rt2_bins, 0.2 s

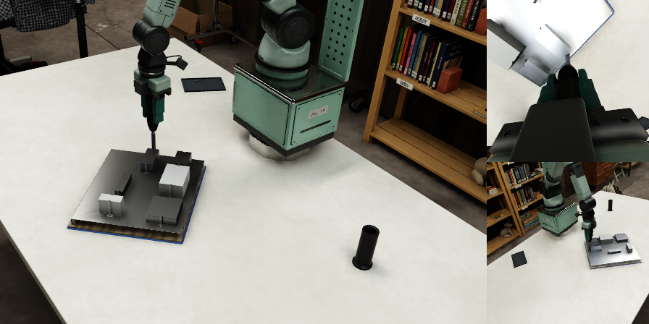R 379 -109 922, 0 0 -100, 14 -99 0, 33. Camera 1040 1033 1687, -54 -62 -57, -78 62 7

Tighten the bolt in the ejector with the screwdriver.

0 127 128 127 128 128 128 255
